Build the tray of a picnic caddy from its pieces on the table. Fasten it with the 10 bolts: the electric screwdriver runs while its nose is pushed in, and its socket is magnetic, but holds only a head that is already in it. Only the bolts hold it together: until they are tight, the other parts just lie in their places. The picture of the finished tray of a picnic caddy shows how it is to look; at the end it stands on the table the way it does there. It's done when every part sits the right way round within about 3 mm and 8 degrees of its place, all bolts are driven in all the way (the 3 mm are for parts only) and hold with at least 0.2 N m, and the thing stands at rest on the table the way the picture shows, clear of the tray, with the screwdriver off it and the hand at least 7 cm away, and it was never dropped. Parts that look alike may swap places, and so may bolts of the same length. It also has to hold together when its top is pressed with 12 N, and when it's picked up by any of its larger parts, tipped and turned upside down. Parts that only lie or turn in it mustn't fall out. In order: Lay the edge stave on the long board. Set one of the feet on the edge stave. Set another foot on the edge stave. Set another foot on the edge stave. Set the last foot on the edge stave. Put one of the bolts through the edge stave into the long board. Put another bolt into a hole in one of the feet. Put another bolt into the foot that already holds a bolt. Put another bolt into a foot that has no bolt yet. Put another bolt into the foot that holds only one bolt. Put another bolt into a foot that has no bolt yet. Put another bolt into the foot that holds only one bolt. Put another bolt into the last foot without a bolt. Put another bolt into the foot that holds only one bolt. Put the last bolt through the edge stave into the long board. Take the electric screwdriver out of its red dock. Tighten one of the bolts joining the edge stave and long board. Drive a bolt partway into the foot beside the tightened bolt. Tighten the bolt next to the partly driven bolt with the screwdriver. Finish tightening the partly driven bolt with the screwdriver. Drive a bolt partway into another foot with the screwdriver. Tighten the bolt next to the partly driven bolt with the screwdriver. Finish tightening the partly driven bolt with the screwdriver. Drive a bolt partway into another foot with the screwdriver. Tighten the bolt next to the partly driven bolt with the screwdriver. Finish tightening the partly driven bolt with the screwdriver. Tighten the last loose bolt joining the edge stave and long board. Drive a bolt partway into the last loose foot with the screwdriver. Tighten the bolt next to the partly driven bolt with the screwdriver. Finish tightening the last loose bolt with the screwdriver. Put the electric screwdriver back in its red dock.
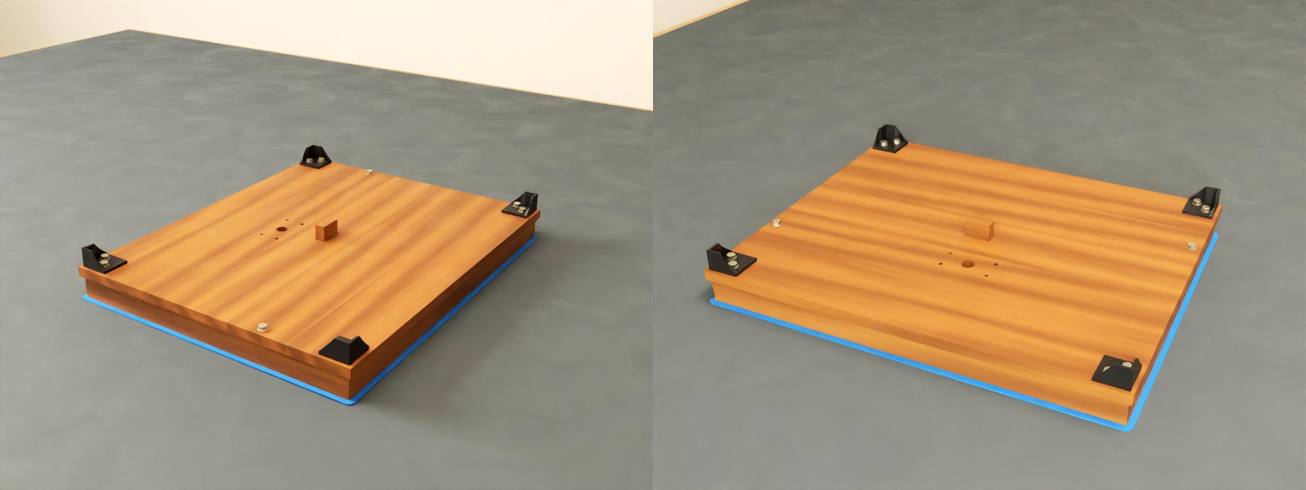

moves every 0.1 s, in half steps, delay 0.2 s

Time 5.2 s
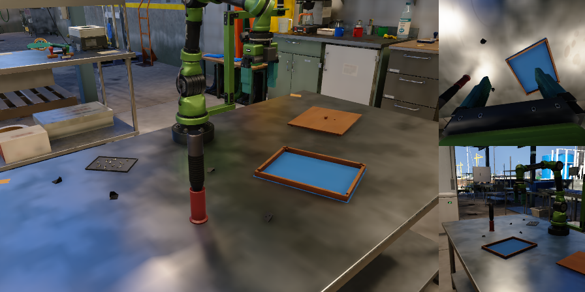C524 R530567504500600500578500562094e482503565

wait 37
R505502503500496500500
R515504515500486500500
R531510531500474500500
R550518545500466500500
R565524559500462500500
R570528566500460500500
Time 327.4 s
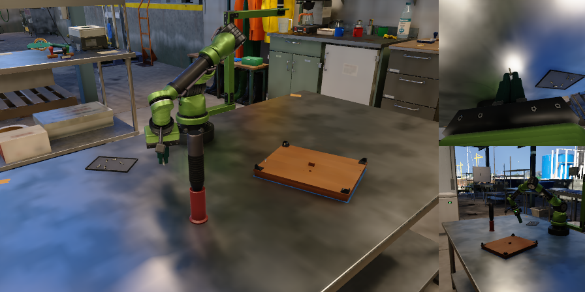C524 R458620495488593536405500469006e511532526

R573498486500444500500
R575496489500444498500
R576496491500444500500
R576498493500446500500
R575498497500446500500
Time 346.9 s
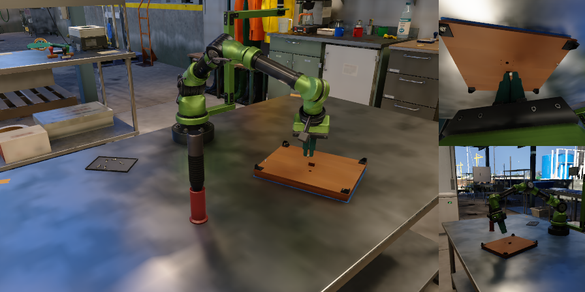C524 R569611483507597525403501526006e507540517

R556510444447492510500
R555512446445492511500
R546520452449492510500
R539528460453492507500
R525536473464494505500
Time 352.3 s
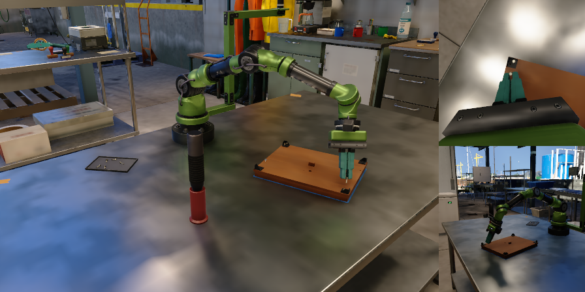C524 R588622462495591458401501515006e528550527

R497510484
R501508494
R502506498
R500506500
R500506502
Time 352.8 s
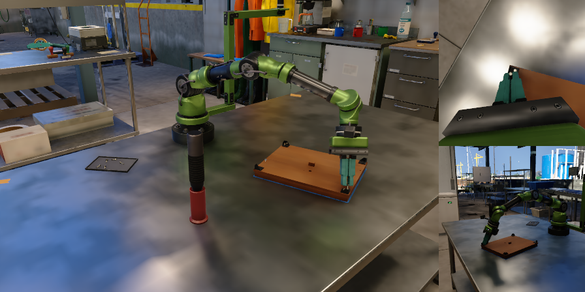C524 R587624459495591458401501515006e528553525

hold
R500502500
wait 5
R500500500500500500515
R500500500500500500505
hold
hold
hold
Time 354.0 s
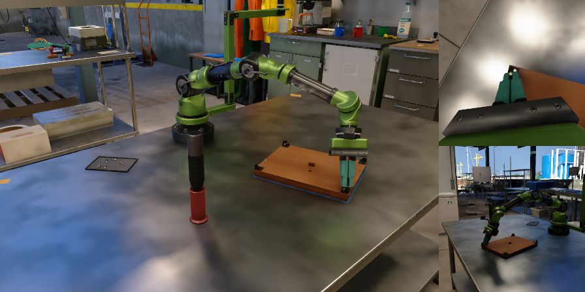C524 R587625459495591458401501515006e528554525

hold
hold
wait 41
R498494500500502500500
R494476499502508500500
R477464498502520500500
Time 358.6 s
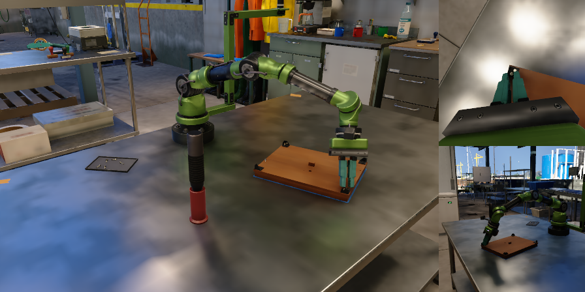C524 R587625459495591458401501515011e528554525

R449466498504536499500
R424476499506546499500
R411482501506550497500
R405486502506550497500
R401488503506548497500e449454490
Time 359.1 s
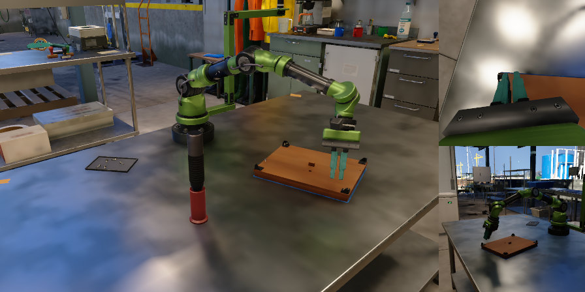C524 R574617458484592464410502544011e522544525

R397490506506544497500
R398490508506544497500
R400490508506544497500
R400490510504542497500
R398492512504542497500
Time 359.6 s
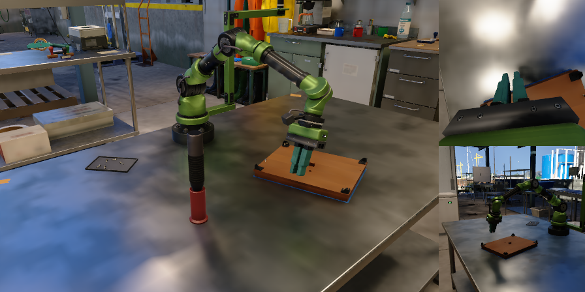C524 R549614460476594476434502576011e511534524

R396494512504542497500
R397494514503542495500
R400494518503542495500
R400494518501542496500
R400494520501542496500
